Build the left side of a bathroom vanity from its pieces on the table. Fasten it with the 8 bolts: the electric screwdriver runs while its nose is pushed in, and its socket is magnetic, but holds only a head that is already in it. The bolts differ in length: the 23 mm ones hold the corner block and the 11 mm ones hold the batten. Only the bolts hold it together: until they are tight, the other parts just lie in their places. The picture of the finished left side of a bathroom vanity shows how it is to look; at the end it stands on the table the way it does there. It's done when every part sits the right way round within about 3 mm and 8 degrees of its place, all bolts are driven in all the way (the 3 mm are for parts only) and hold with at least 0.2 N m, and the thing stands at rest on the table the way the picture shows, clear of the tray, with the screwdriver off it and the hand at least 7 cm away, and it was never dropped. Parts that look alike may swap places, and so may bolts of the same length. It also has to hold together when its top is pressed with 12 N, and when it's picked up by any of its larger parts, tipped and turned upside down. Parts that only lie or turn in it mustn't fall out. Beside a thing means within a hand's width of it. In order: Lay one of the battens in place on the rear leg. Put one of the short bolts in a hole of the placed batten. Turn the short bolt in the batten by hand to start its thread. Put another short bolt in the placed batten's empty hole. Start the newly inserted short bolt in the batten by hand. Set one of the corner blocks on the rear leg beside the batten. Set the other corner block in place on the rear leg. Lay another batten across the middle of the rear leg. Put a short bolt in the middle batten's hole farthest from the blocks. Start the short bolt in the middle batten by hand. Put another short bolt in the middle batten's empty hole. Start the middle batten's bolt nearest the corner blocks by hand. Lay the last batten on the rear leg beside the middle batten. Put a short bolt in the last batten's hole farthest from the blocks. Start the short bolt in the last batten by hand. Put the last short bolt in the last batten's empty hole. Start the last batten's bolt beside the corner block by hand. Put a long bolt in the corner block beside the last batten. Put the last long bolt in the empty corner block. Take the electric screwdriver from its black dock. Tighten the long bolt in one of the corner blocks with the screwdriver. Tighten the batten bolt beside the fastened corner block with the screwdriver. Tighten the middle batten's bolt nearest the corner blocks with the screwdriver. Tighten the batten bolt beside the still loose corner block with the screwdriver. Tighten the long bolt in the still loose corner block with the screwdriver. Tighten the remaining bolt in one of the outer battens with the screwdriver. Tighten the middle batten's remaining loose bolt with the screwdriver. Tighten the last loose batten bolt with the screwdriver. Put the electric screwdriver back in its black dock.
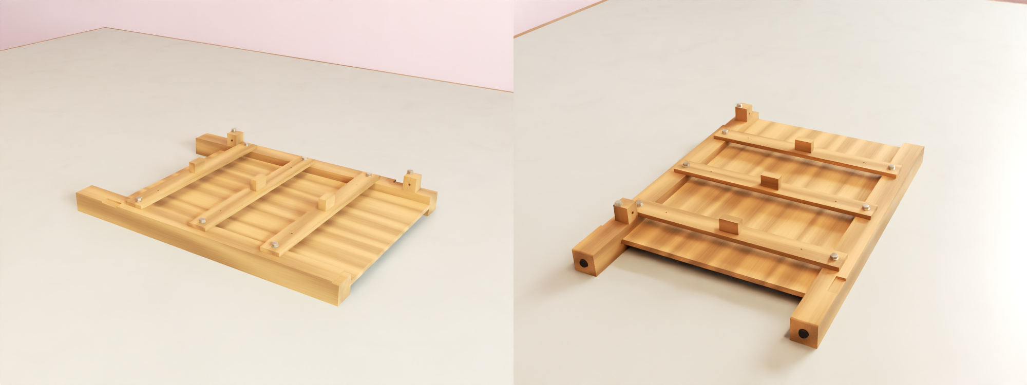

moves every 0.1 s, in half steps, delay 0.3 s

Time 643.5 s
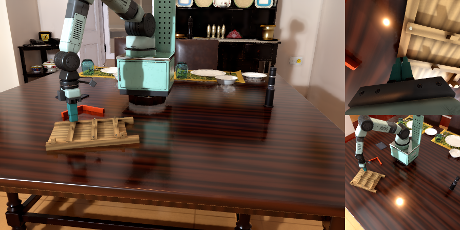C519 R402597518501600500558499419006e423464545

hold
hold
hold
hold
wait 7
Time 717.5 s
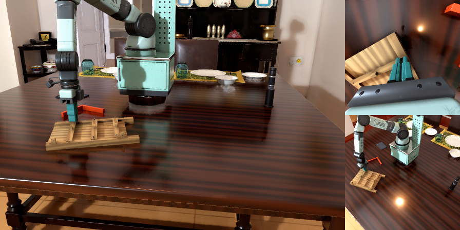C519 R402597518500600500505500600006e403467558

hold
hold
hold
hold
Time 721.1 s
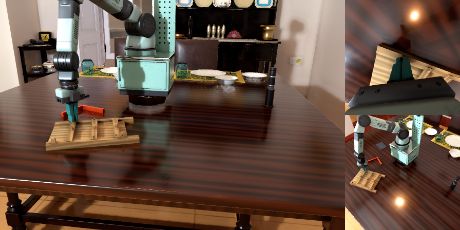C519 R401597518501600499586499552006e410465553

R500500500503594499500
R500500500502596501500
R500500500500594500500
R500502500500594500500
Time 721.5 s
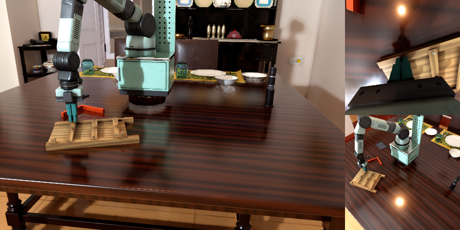C519 R401597518501600499600499491006e416465549

R500502500501596498500
R500502500501594498500
R500502500502594501500
R500502500502594501500
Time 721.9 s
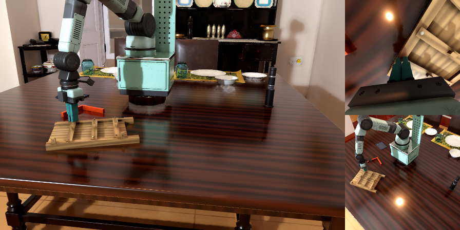C519 R401597518501600499569499428006e421465546

R500502500500596500500
R500502500501594498500
R500502500503594499500
R500502500502594501500
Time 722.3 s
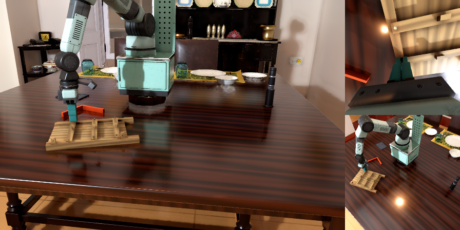C519 R402597518501600499506499400006e428465543

R500502500502596501500
R500500500500594500500
R500502500500592500500
R500502500501594498500
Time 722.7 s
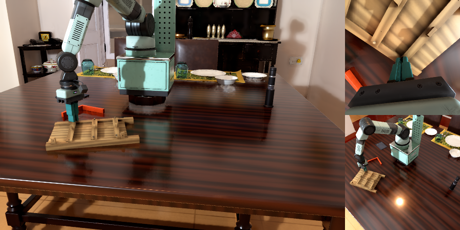C519 R402597518501600500438500421006e435467539

R500502500503594499500
R500502500502596501500
R500502500502594501500
R500502500501594498500
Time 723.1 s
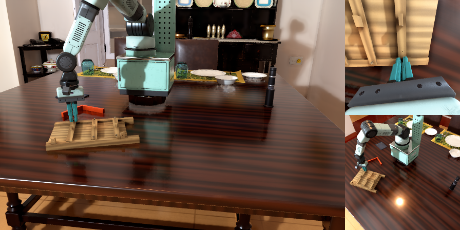C519 R402597518501600499402501480006e442470536

R500500500501594498500
R500502500502596501500
R500502500502596501500
R500502500503584499500
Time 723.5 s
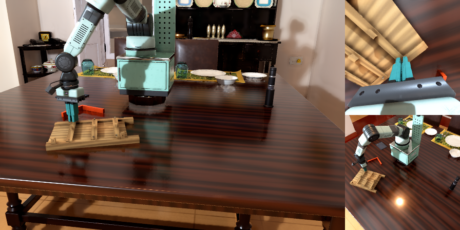C519 R402597518502600499413502549006e448474533

R500502500501552498500
hold
hold
hold
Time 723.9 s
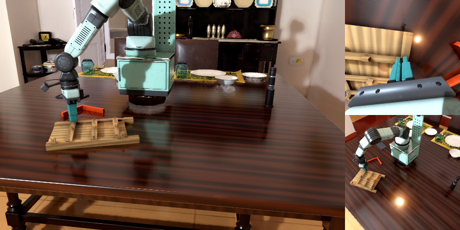C519 R402597518501600500460501592006e453477531

hold
hold
hold
R500502500500500500514
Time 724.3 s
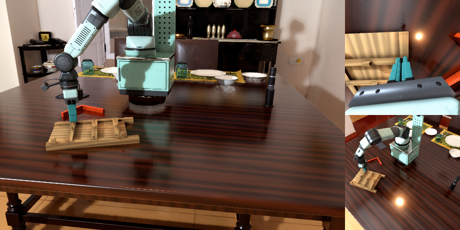C519 R402597518501600500463501593006e452477531

hold
hold
hold
hold
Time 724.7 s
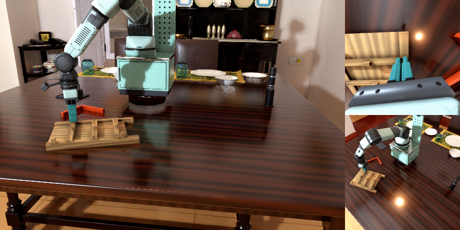C519 R402597518501600500463501593010e452477531

hold
hold
hold
hold
hold
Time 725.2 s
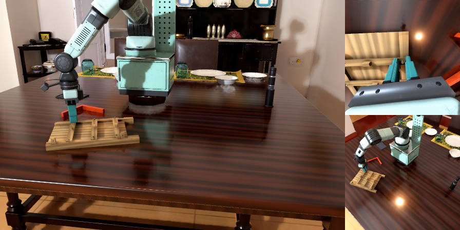C519 R402597518501600500463501593020e452477531

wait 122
R499490504
R497468508503498499500
R491450525507498493500
R479448556514498486500
R469456583518498481500
R468468594517496482500
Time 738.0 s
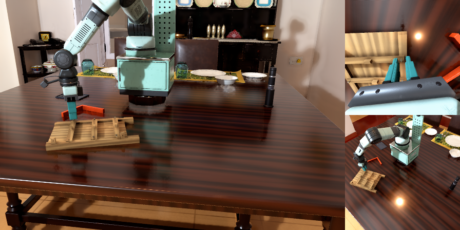C519 R401591520503600502462499592020e453473533

R467476600514496483491
R470482598513498484500
R471486601510498485500
R475492599509498487500
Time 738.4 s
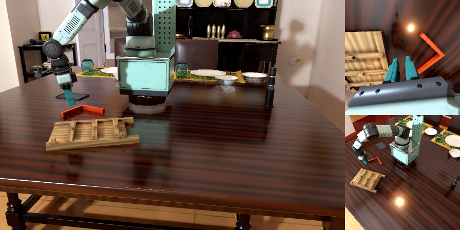C519 R394584539516598514459494591020e443469536

R473496602509498487500
R477498595509498487500
R478500598508498488500
R479502599507498490500
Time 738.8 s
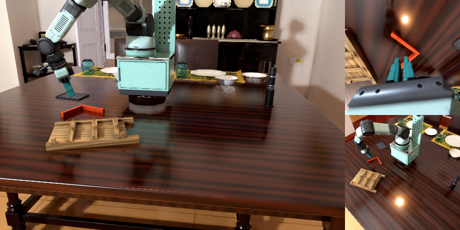C519 R388582561526594521457492590011e430469540

R478506601505498489500
R478508601506498487500
R479508604506498487500
R485510605503498488500
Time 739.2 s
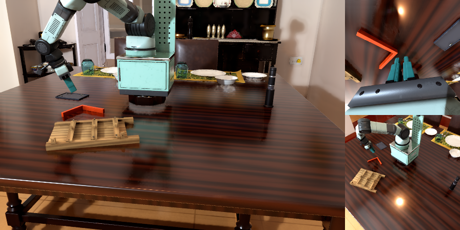C519 R382582585534590526455492589011e417472544

R489512606503498488500
R488512608504500486500
R487514606504500486500
R487520602503498485500
